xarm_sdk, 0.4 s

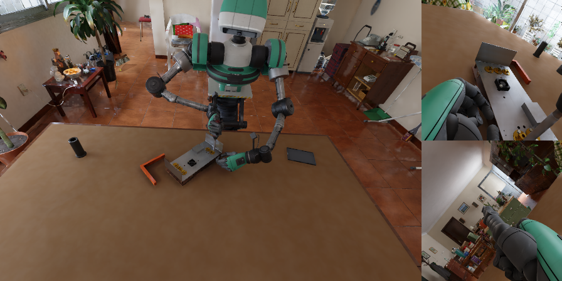R 496 -57 981, 69 72 8, 71 -70 12, 0, tips 65 95 80, 21 34 65, 5 31 57, -11 29 52, -27 35 66. L 515 -79 818, -61 -62 -50, -71 70 0, 1, tips 18 -35 106, 18 -59 108, 6 -43 74, -10 -41 66, -22 -39 60. Base. Camera 1157 -175 1515, -74 5 -68, 1 100 7
right.set_servo_cartesian([495.8, -57.0, 980.6, 54.9, -81.8, 170.9])
right.set_gripper_position(0)
right.move_thumb(65.1, 94.7, 79.7)
right.move_index(21.4, 33.8, 65.2)
right.move_middle(5.3, 31.3, 57.3)
right.move_ring(-11.4, 28.9, 51.9)
right.move_little(-27.1, 34.5, 66.3)
left.set_servo_cartesian([514.6, -79.2, 817.8, -179.7, -60.0, -134.9])
left.set_gripper_position(13)
left.move_thumb(17.5, -34.7, 106.2)
left.move_index(18.2, -59.3, 108.2)
left.move_middle(6.1, -43.1, 74.1)
left.move_ring(-9.6, -40.5, 65.9)
left.move_little(-21.6, -38.7, 59.8)
base.move(0.0, 0.0, 0.0)

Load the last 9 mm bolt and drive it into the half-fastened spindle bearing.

right.set_servo_cartesian([496.0, -57.3, 978.7, 57.2, -81.9, 168.5])
right.move_thumb(64.0, 95.3, 79.7)
right.move_index(21.6, 35.5, 62.1)
right.move_middle(5.2, 34.9, 56.8)
right.move_ring(-11.9, 31.0, 49.8)
right.move_little(-27.0, 36.4, 63.1)
left.set_servo_cartesian([514.5, -79.2, 818.0, -179.7, -60.0, -134.9])
left.move_thumb(17.3, -34.9, 106.2)
left.move_index(18.2, -58.8, 107.7)
left.move_middle(6.3, -43.1, 73.7)
left.move_ring(-9.5, -40.6, 65.9)
left.move_little(-21.5, -39.2, 59.3)
base.move(-0.1, 0.0, 0.0)
